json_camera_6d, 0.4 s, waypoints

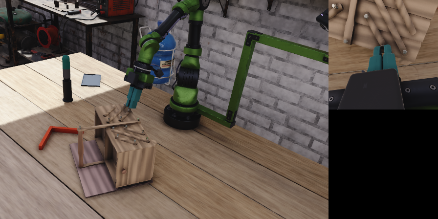R -118 -19 1079, -30 94 18, -78 -35 52, 6. Camera 708, 12 -87 -49
{"arm": {"position": [-0.118, -0.019, 1.079], "rotation": [-0.551, -0.013, -0.835, -0.778, -0.352, 0.519], "gripper": 0.006}}

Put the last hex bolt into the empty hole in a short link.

{"arm": {"position": [-0.118, -0.015, 1.080], "rotation": [-0.563, -0.009, -0.826, -0.773, -0.349, 0.530], "gripper": 0.000}}
